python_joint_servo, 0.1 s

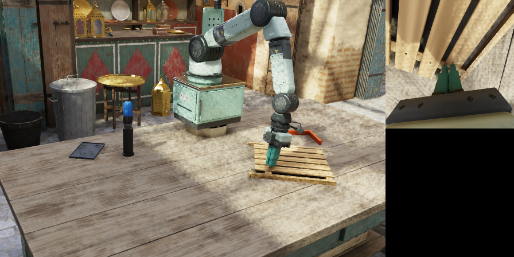R joints -5 56 -5 104 -14 21 109, 467 -50 40, -1 -15 -99, 100 -6 0, 6. Camera 1391 -1048 645, -77 54 -35, 56 83 4
arm.servo_j([-0.092, 0.982, -0.082, 1.817, -0.237, 0.369, 1.903])
arm.gripper.move(0.006)

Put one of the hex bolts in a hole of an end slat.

arm.servo_j([-0.111, 0.987, -0.096, 1.812, -0.238, 0.373, 1.915])
arm.gripper.move(0.000)
